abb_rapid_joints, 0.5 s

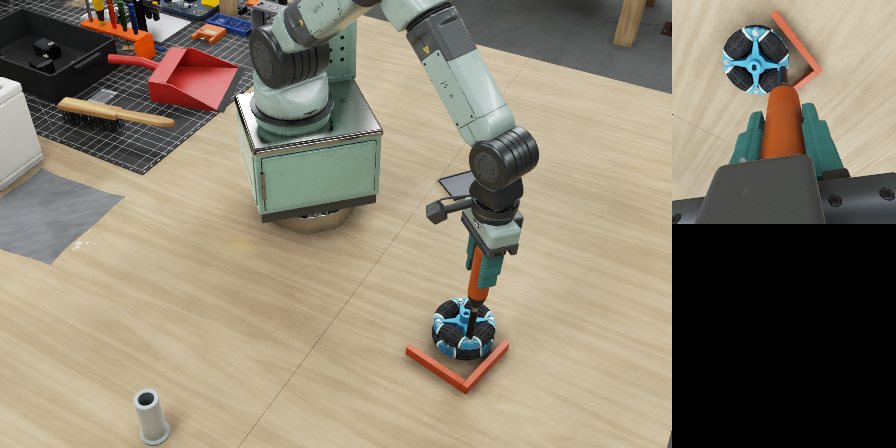R joints -19 40 4 93 -5 48 -67, 489 162 223, 0 -1 -100, 100 4 0, 33. Camera 1254 -290 1082, -72 20 -66, 27 96 0
MoveAbsJ [-18.7,39.8,4.3,92.6,-4.5,48.2,-66.9], vmax, fine, tool0;
g_MoveTo 33.0;

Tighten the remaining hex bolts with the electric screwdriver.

MoveAbsJ [-18.7,40.8,4.3,92.1,-4.6,47.7,-66.8], vmax, fine, tool0;
g_MoveTo 23.4;
